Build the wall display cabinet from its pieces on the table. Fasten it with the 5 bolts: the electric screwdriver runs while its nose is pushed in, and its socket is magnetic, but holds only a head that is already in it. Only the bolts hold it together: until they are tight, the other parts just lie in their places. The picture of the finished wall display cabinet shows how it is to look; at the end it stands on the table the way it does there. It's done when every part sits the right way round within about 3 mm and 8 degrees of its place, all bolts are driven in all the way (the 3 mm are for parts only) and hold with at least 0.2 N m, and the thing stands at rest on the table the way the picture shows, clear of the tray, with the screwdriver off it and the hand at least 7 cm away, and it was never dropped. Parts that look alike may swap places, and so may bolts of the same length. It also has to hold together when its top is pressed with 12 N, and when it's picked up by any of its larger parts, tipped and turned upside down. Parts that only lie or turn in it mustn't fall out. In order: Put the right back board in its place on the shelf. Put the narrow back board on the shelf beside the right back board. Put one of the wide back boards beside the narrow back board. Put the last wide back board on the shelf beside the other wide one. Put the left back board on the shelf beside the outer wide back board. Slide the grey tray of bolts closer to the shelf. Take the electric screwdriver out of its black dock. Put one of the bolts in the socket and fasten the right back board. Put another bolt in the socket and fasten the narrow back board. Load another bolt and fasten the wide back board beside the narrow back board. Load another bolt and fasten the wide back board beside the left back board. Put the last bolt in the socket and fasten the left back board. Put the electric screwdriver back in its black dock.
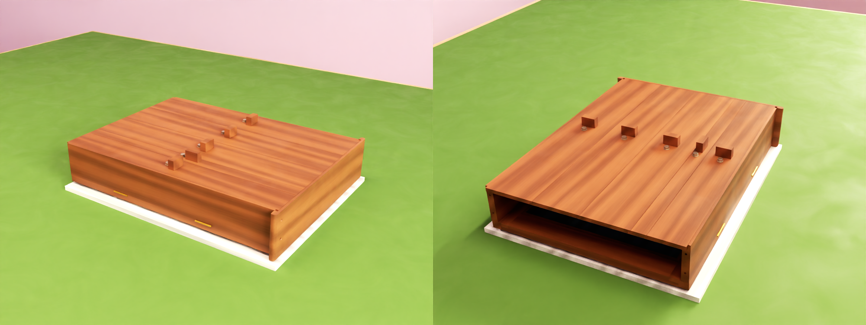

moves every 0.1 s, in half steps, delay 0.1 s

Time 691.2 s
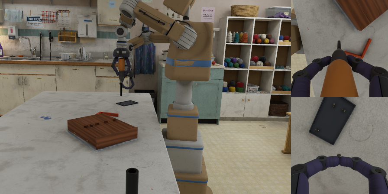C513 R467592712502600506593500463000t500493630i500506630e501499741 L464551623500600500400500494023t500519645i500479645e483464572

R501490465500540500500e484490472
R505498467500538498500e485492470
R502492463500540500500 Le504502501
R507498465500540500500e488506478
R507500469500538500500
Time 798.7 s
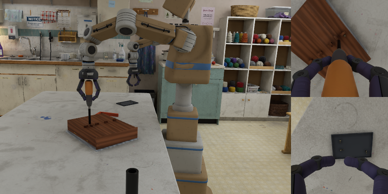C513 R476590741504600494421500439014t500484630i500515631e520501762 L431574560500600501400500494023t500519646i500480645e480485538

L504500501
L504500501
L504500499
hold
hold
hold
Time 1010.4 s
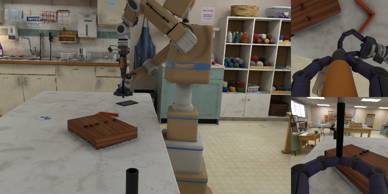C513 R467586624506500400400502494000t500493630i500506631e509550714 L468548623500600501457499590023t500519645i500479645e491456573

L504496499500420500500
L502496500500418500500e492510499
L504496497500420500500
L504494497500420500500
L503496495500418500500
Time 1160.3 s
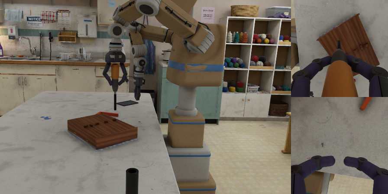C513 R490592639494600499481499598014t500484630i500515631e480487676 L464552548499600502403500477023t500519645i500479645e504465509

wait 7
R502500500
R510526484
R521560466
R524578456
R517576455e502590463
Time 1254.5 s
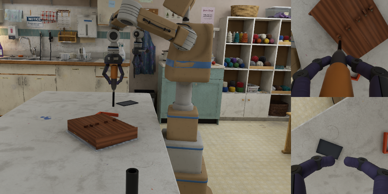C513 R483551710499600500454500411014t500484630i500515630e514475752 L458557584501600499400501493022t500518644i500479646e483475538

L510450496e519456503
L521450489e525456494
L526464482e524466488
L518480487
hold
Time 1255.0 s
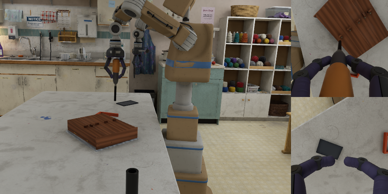C513 R483551710499600500454500411014t500484630i500515630e514475752 L461549582501600499400500494022t500518644i500479646e489465536

hold
hold
hold
hold
hold
hold
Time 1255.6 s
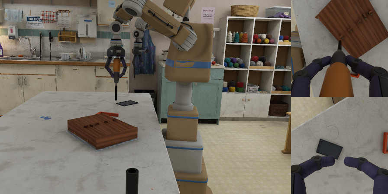C513 R483551710499600500454500411014t500484630i500515630e514475752 L462548581501600499400501493022t500518644i500479646e489464535

L502496500 B500501501
B500508508
B499522521
B497537535
Li500541477 B496549546
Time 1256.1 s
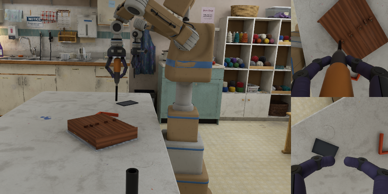C513 R480551702499600499458499409014t500484630i500515630e511475746 L464548573501600499401501489022t500518644i500479646e492465529

B496555552
B495557554
B495551550
B497541540
B498529528
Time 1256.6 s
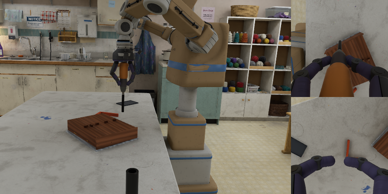C513 R469550657499600500475500403014t500484630i500515630e492475709 L477548526501600500404501471022t500518644i500479646e512464492

B499515514
B501512512
B505522523
B507536537
B509548549
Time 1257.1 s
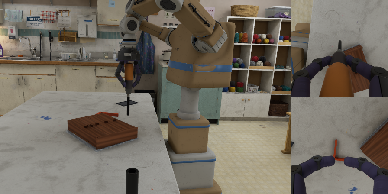C513 R465551641500600499482499402014t500484630i500515630e484475691 L483547512501600499407501464022t500518644i500479646e522464477

B510553554
B510554555
B509549551
B507538540
B505526527
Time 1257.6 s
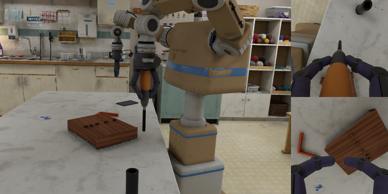C513 R459550592499600500501500400014t500484630i500515630e468475648 L502548468501600500415501447022t500518644i500479646e545464444

hold
hold
hold
hold
hold
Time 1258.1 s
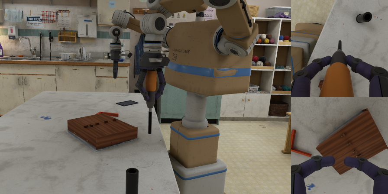C513 R459551586500600499504499400014t500484630i500515630e465475637 L505548464501600500417501444022t500518644i500479646e552464437

hold
hold
hold
hold
hold
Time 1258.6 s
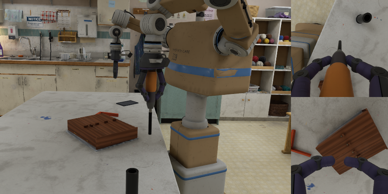C513 R459551585500600500504500400014t500484630i500515630e465475637 L505548463501600500417501444022t500518644i500479646e552465437

hold
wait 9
L502496498
L491502471502486500500e502498500
L478512435502468502500
L468518410503460504500
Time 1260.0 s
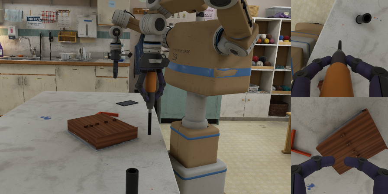C513 R459551585499600500504500400014t500484630i500515630e465475637 L504549461501600500419501441022t500518644i500479646e552464437

L467522404505458503500e493524491
L468522410503460504500
L469522420501462504500
L471524432500468502500
L476526447500476502500
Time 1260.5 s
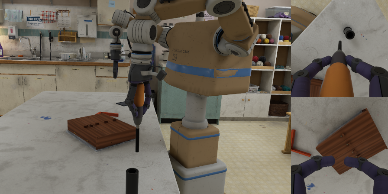C513 R459551585499600500504500400014t500484630i500515630e465475637 L495555437499600504445503416022t500518644i500479646e551471434

L485518470500486502500
L494506489
hold
L503494504t500474488
hold
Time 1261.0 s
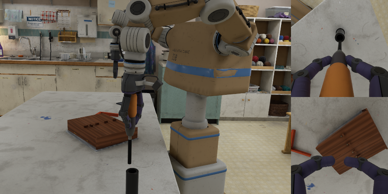C513 R459551585499600500504500400014t500484630i500515630e465475637 L491560428498600505455503411022t500518644i500479646e547475434

hold
hold
hold
hold
hold
hold
hold
Lt500473487
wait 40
L504496501i500540477
L508502501
L510510500
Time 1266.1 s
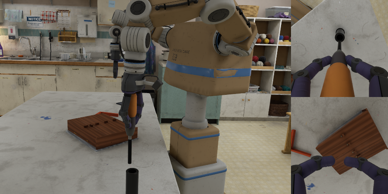C513 R459551585500600500504500400014t500484630i500515630e465475637 L491560429497600505455503411022t500518645i500479646e547475434

L514522500498500500500
L514532498
L510544496
L506550497
L504552499e489548492
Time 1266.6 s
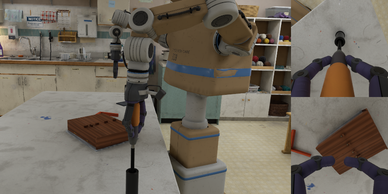C513 R459551585499600500504500400014t500484630i500515630e465475637 L493568428498600504455502411022t500518645i500479646e548479432

L502550502
L503550504
L503544506
L503532504
L500526500
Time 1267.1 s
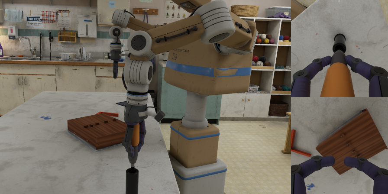C513 R459551585500600500504500400014t500484630i500515630e465474637 L493582428498600504455502411022t500518645i500480646e547489430

L502518500
L502510502
L503502504
hold
hold
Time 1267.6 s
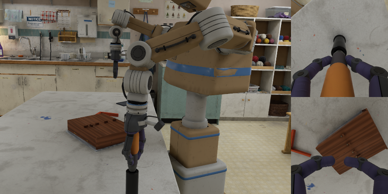C513 R459551585500600500504500400014t500484630i500515630e465474637 L493588428497600504455502411022t500518645i500480646e546493430

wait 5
L502496502
L502500502
L503504504
L503504504
L503504504
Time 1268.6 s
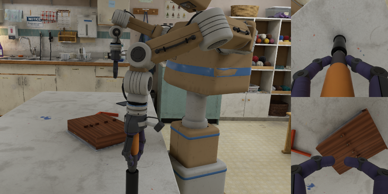C513 R459551585500600500504500400014t500484630i500515630e465474637 L493589428497600504455502411022t500518645i500480646e545493431

L503504504
L502504502
L502502502
L503500504
L502494502
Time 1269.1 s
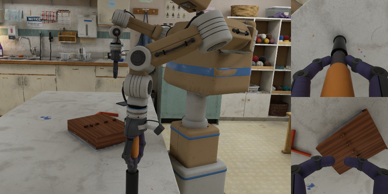C513 R459551585499600500504500400014t500484630i500515630e465474637 L493591428497600504455502411022t500518645i500480646e545495431

L502494502
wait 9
Lt500473486
hold
hold
hold
hold
L503496504t500483493i500526489
Lt500497499i500505499
Lt500502500i500498500
hold
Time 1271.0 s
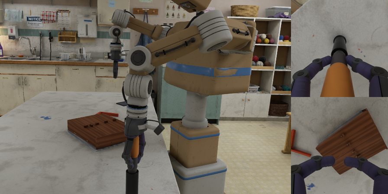C513 R459551585499600500504500400014t500484630i500515630e465474637 L493591428497600504455502411024t500519645i500479646e545494431

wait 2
Lt500511500i500490500
L502498502t500515500i500487500
Li500490500
Lt500505500i500496500
L502494502t500507501i500493501
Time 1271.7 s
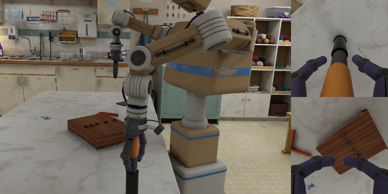C513 R459551585500600500504500400014t500484630i500515630e465474637 L493591428497600504455502411051t500534645i500467646e545495431

L502484500
L502470500t500508500i500492500
L504452501
L505434505
L503418504
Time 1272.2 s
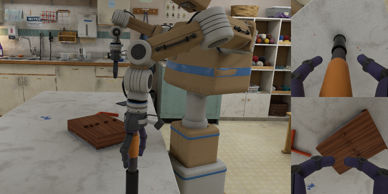C513 R459551585500600500504500400014t500484630i500515630e465474637 L493585428497600504455502411068t500543646i500458647e546491430

L502410502
L504408501
L505412503
L504430501
L502454502
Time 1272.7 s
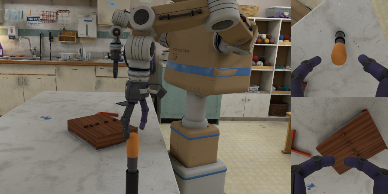C513 R459551585500600500504500400014t500484630i500515630e465474637 L493563428497600504455502411070t500544646i500457646e550479430

L502478502
hold
hold
hold
hold
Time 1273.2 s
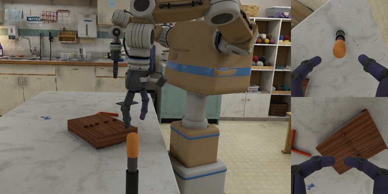C513 R459551585500600500504500400014t500484630i500515630e465474637 L493557428497600504455502411070t500544646i500457646e550476432

hold
hold
hold
hold
hold
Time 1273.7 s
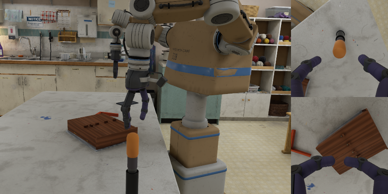C513 R459551585500600500504500400014t500484630i500515630e465474637 L493557428497600504455502411070t500544646i500457646e550476432

done
